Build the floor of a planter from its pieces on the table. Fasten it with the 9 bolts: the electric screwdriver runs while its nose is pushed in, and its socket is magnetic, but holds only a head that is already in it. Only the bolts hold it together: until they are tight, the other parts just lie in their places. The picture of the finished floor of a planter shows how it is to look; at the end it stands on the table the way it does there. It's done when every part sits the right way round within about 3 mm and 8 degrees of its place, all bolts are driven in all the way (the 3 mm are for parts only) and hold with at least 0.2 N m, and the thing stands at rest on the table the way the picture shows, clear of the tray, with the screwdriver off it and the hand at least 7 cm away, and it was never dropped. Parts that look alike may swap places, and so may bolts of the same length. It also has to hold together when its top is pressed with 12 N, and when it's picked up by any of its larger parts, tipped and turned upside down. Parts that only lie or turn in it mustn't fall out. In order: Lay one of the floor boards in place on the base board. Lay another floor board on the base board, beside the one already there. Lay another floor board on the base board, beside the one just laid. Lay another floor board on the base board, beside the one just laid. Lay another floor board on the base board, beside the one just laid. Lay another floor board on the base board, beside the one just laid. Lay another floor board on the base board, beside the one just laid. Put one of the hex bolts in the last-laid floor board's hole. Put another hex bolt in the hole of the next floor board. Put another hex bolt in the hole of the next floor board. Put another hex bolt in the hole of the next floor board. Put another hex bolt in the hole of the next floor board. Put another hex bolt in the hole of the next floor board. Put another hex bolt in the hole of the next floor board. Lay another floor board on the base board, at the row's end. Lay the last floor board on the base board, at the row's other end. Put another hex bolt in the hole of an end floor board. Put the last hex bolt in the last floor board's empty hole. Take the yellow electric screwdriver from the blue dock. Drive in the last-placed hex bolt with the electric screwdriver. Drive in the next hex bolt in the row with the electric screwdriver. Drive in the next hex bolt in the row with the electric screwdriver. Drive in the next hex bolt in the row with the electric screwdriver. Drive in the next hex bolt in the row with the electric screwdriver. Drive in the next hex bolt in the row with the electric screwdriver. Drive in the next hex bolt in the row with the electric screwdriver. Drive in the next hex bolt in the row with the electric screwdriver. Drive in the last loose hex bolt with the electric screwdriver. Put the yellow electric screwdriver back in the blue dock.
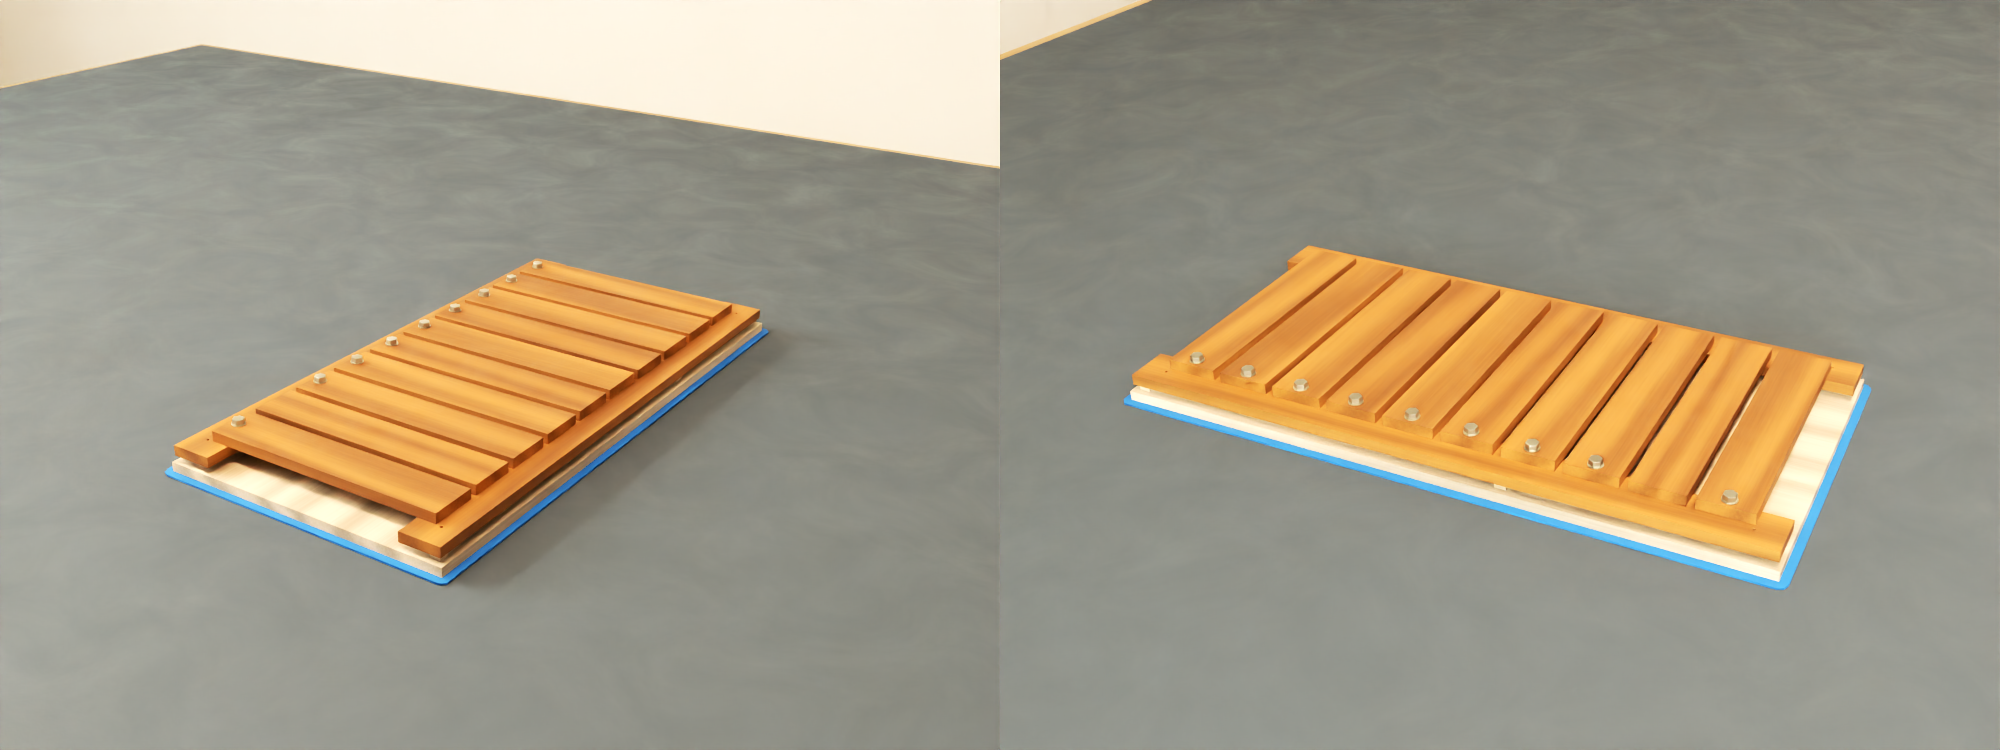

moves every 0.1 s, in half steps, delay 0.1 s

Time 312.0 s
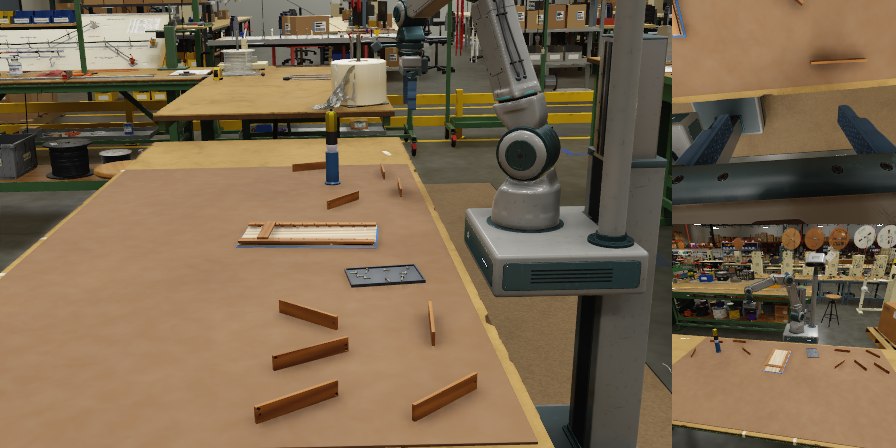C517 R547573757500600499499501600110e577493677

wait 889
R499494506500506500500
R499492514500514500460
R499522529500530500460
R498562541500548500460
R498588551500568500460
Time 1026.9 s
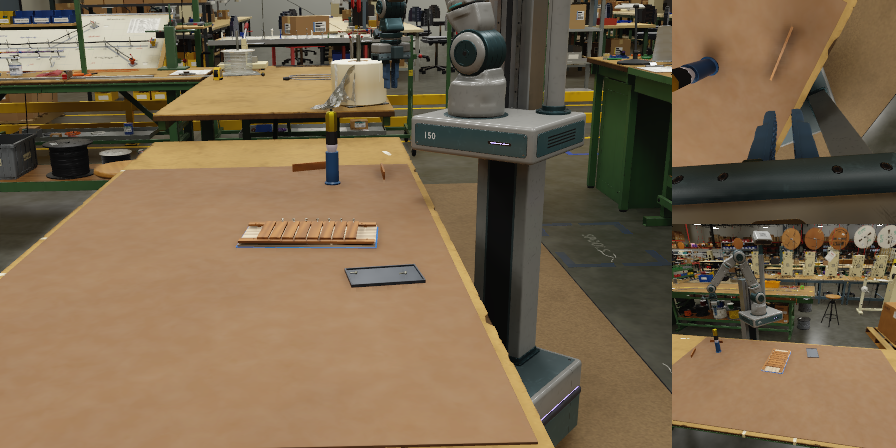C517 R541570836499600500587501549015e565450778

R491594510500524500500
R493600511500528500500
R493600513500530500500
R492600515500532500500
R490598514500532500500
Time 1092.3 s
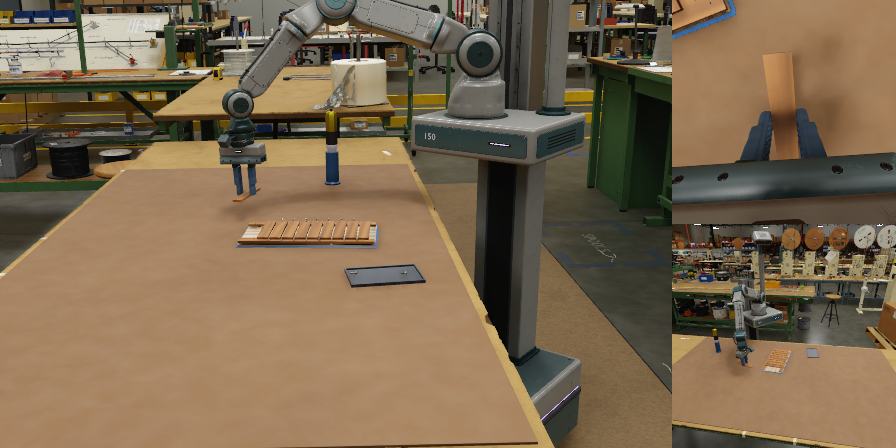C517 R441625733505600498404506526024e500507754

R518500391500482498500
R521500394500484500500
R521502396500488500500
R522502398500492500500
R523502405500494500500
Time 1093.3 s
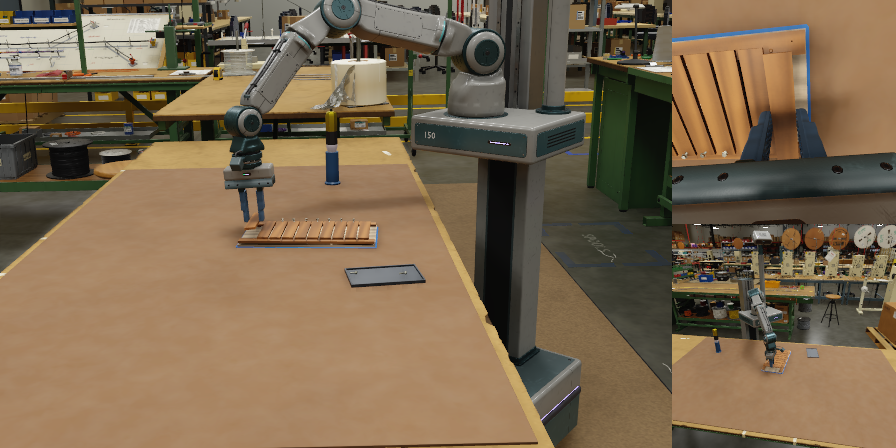C517 R450629688507600499401507508024e501513727

R498504500
R498502500
hold
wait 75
R500502500
R500508500500500498500
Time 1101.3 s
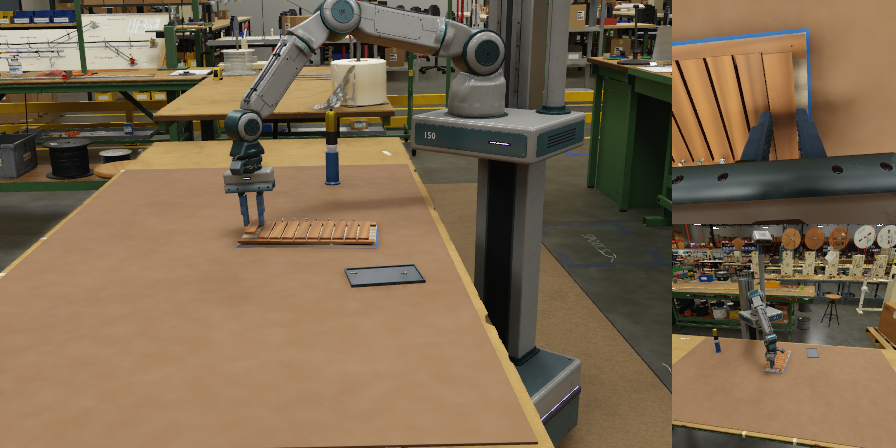C517 R450631687507600499401507508024e500515727

R500512500
R500512500
R500508500
hold
hold
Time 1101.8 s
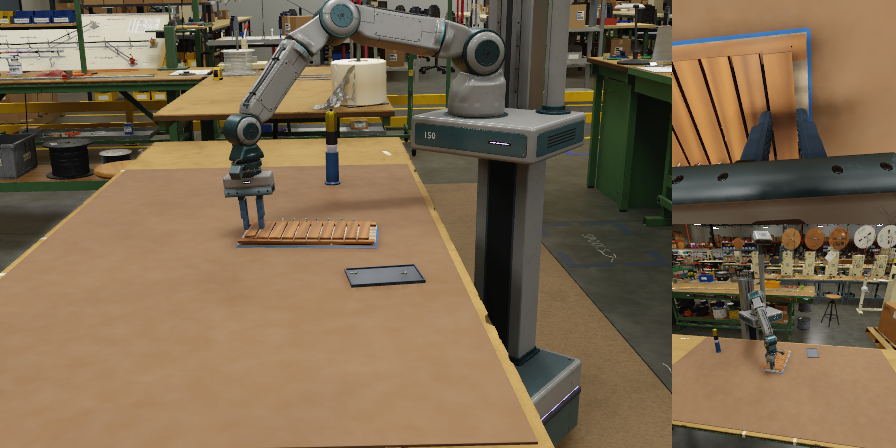C517 R450633687508600499401508508024e500517726

R500500500
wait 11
R500500500500500500515
R500500500500500500506
hold
hold
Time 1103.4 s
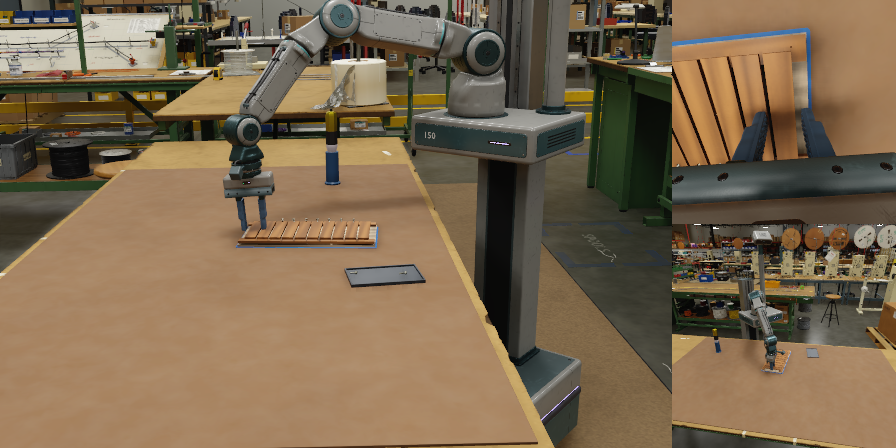C517 R450633687508600499401508508030e500517726

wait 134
R503488497502498500500
R508472494504496501500
R523468475510486500500
R540476452519472498500
R556486431525462500500
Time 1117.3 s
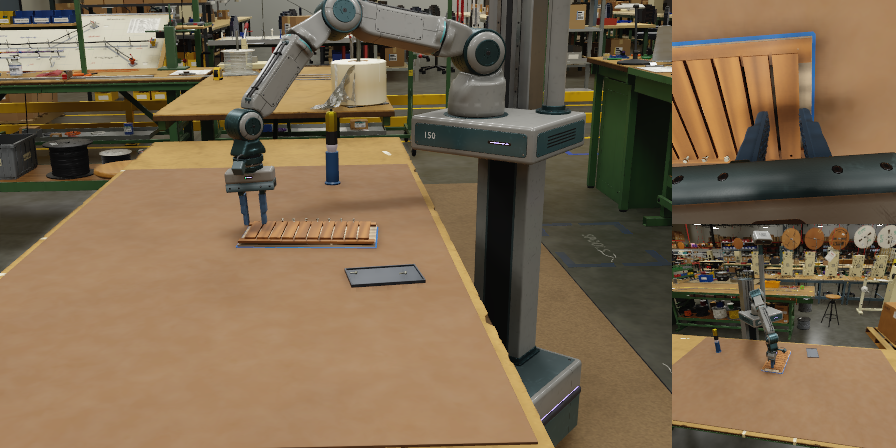C517 R452629685507600503400507504030e502514724

R561494426530456503500
R562496429534454506500
R563496427535454510500
R561496424532454514500
R560498422531454516500
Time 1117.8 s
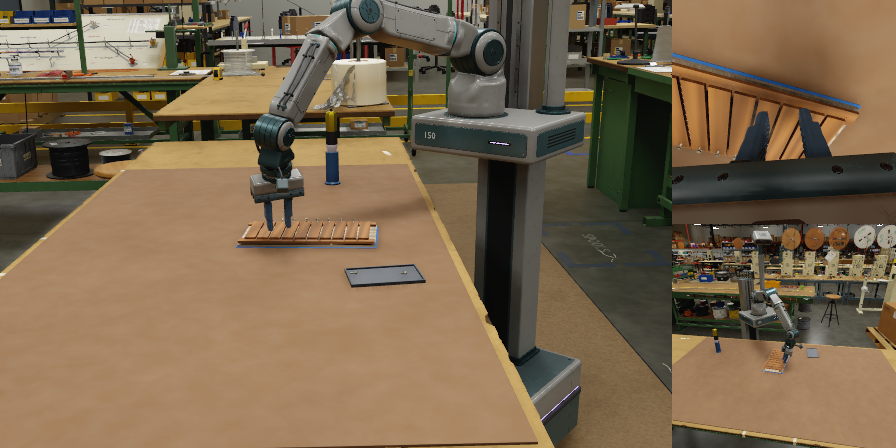C517 R467627667497595530406507468030e514513699

R557498423531454518500e575522411
R558496421530454522500
R560494422527456525500
R561494416523458526500
R561494416520460527500
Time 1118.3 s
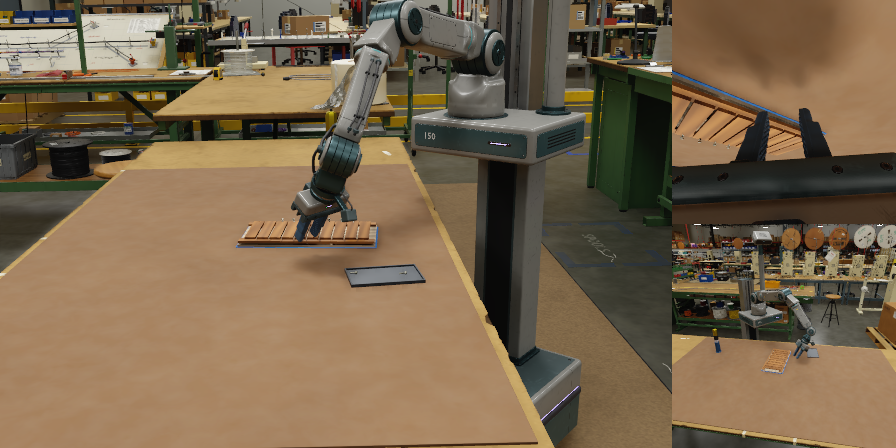C517 R483626646465581547425506434030e535518675

R561496416518462529500
R564496421514464528500
R567496427512466526500
R557506442509472521500
R539524458505480515500
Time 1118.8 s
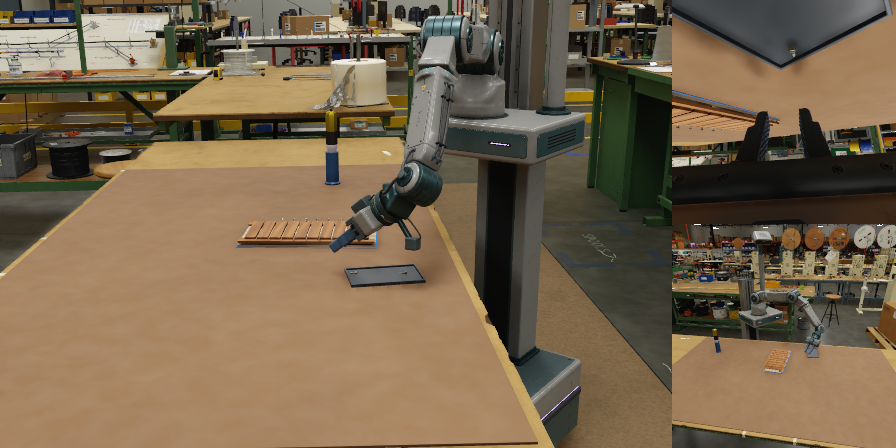C517 R498625627434563541448502414030e559526661

R520530476502490509500
R507524489501496504500
R501514496
R500508498
hold
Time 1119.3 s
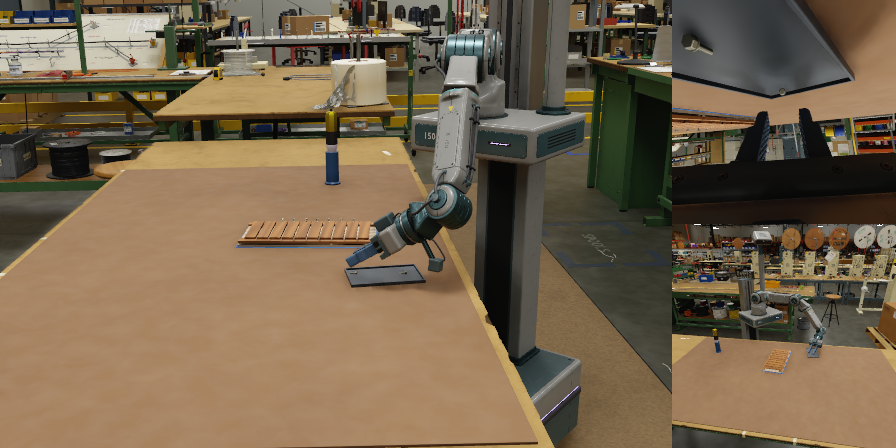C517 R506630619424555535459501409030e567535658

hold
hold
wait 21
R500504500500500500481
R500514500
R500520500
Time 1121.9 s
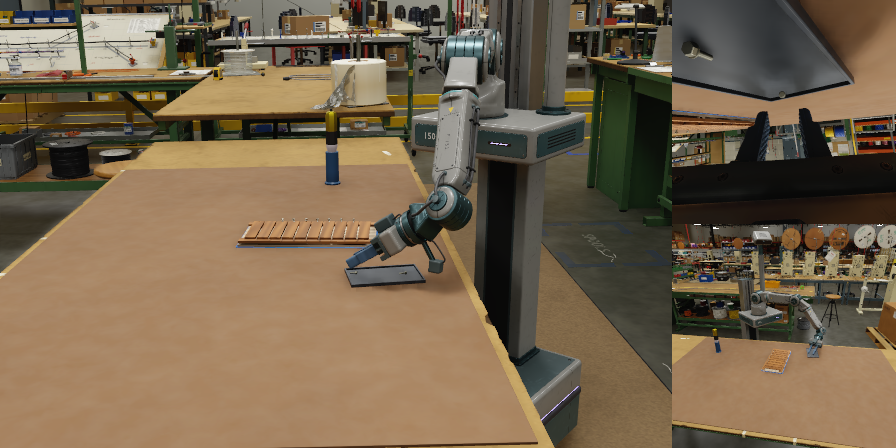C517 R506631619424555534459501409023e567536658

R500518498
R500514498
R500510498
R500508500
hold
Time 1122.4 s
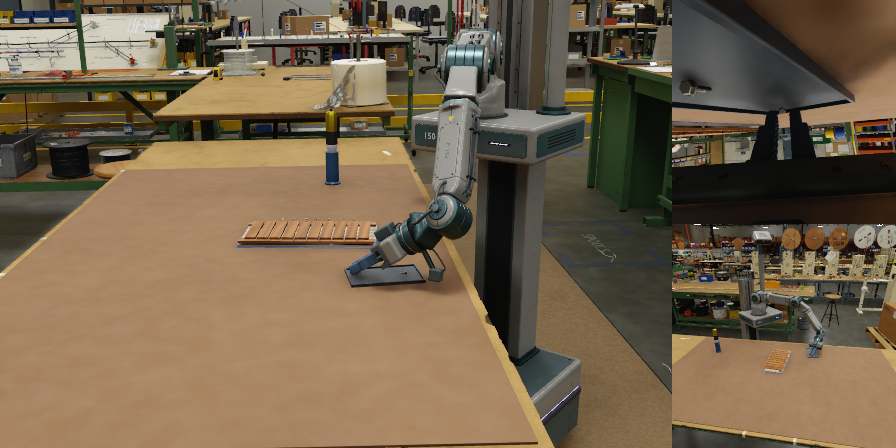C517 R506635618424555534459501409011e567540658

hold
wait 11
R500502500500500500489
hold
hold
hold
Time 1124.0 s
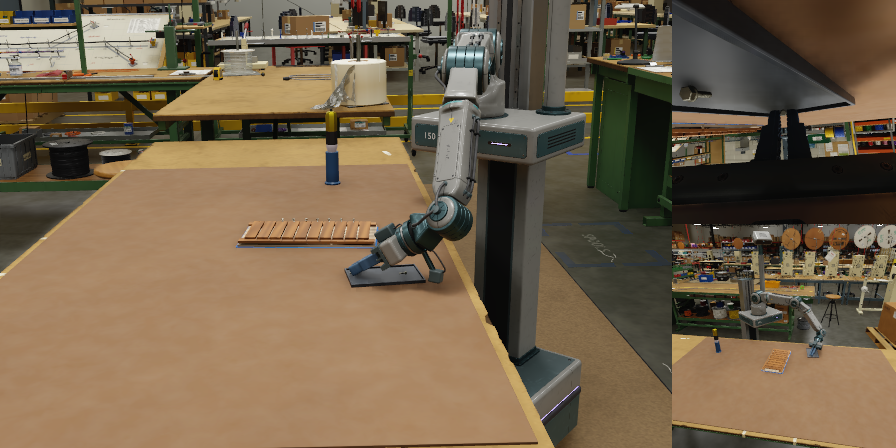C517 R506635618424554534459501409006e567541658

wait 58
R500492502
R500474502e491470502
R500452510497502497500
R502438525492504492500
R503452554485508484500
